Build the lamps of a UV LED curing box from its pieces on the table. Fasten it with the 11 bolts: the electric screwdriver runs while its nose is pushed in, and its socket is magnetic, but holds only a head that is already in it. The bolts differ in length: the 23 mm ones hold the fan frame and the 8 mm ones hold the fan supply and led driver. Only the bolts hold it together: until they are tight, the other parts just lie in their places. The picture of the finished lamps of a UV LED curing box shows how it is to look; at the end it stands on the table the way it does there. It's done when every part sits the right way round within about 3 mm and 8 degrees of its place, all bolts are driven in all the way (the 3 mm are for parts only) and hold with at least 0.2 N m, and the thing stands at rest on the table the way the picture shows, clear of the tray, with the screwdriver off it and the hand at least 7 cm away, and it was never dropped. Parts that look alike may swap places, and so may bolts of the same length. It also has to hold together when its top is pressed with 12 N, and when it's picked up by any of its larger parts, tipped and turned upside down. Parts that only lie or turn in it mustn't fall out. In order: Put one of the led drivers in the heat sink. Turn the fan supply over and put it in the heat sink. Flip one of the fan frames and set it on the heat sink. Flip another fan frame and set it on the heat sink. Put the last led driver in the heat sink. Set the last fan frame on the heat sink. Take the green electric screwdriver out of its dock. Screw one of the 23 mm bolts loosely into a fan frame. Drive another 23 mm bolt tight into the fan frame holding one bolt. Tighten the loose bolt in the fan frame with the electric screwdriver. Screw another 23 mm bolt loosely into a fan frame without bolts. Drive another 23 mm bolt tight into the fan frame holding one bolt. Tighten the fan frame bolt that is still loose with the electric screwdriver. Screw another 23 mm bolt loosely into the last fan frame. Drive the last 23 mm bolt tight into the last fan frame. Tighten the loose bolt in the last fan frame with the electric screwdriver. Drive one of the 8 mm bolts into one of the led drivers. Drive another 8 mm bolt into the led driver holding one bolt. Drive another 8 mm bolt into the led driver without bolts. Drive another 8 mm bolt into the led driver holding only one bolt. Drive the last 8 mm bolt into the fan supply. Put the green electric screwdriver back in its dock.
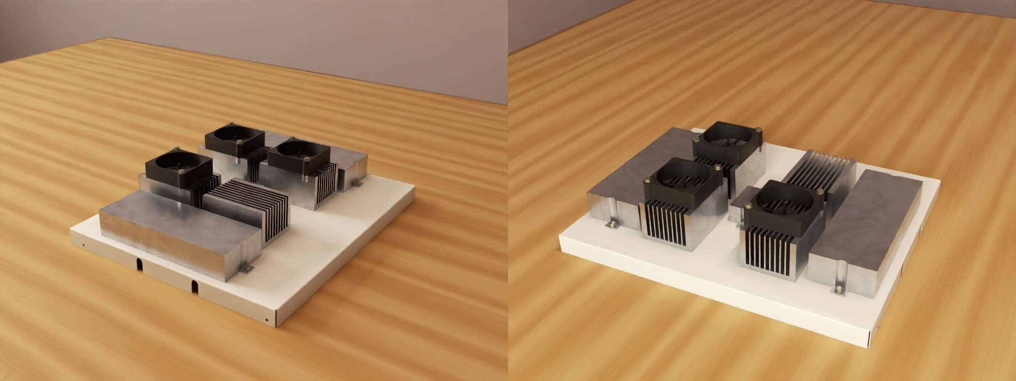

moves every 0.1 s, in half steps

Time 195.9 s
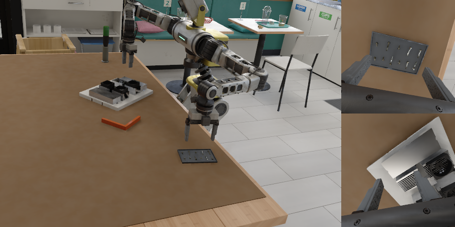C526 R457671738500600499556499417060e455607810 L549686572500600500598500520100e606631616

R462472588503536500500
R462470585503536500500
R462470585502536499500
R462472588500536500500
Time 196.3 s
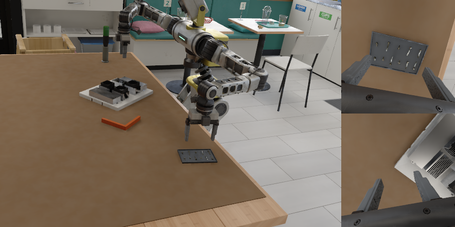C526 R449665757501600499531499405060e465610827 L549686572500600500598500520100e606631616

R461472589501536502500
R461470586503536500504
R461470586503536500500
R461470586501538502497
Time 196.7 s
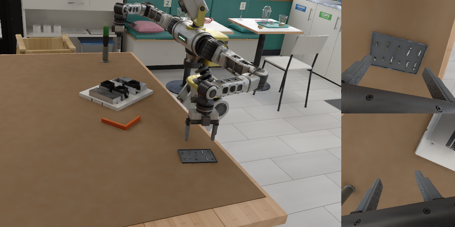C526 R440658776500600500503499400064e476614838 L549686572500600500598500520100e606631616

R461470586500538500500
R461468586502536499500
R461468586503536500500
R459470588501536502500
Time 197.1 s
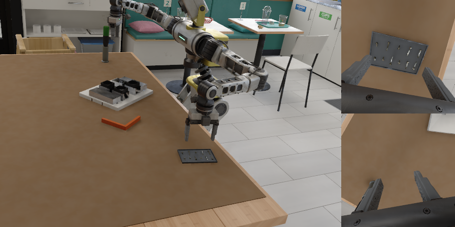C526 R433652793501600499478500402061e482617843 L549686572500600500598500520100e606631616

R459470588501536502500
R461470586503536500500
R461472586502536499500
R459472588500536500500
